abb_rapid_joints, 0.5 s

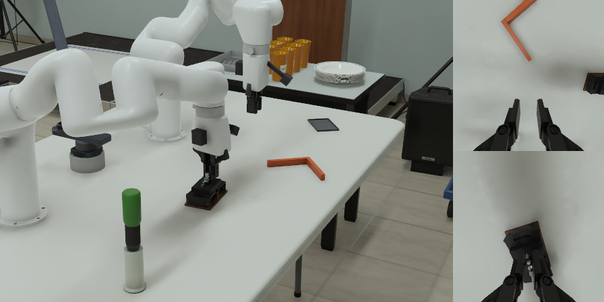R joints 155 -63 -95 119 -70 73 11, 403 16 79, 3 0 -100, 98 -19 3, 13. L joints 91 -61 -64 139 -53 84 62, 404 267 189, 0 0 -100, 12 -99 0, 26. Camera 1199 -1410 786, -43 82 -37, 88 47 2
T_ROB_R: MoveAbsJ [155.0,-62.6,-95.2,119.1,-69.7,73.2,11.0], vmax, fine, tool0;
T_ROB_R: g_MoveTo 12.8;
T_ROB_L: MoveAbsJ [90.8,-61.5,-64.0,139.5,-52.7,83.6,61.8], vmax, fine, tool0;
T_ROB_L: g_MoveTo 26.0;

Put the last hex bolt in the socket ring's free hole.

T_ROB_R: MoveAbsJ [152.5,-60.3,-90.8,118.8,-65.7,75.8,10.1], vmax, fine, tool0;
T_ROB_R: g_MoveTo 53.0;
T_ROB_L: MoveAbsJ [90.8,-61.4,-64.0,139.5,-52.6,83.6,61.8], vmax, fine, tool0;
